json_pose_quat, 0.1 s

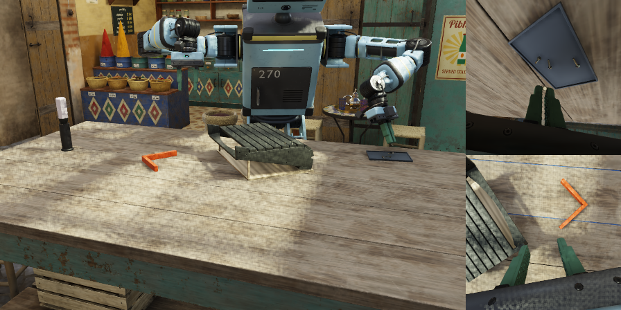R 485 -371 255, 26 0 -97, 0 -100 0, 44. L 538 354 69, 50 25 -83, -54 84 -7, 6. Base. Camera 1985 -190 498, -95 -1 -32, -1 100 -1
{"right": {"position": [0.485, -0.371, 0.255], "rotation": [0.001, 0.991, 0.000, 0.132], "gripper": 0.044}, "left": {"position": [0.538, 0.354, 0.069], "rotation": [0.286, -0.277, 0.916, 0.049], "gripper": 0.006}, "base": [0.000, 0.000, 0.000]}

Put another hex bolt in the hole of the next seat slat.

{"left": {"position": [0.545, 0.345, 0.077], "rotation": [0.222, -0.300, 0.927, 0.023], "gripper": 0.000}}
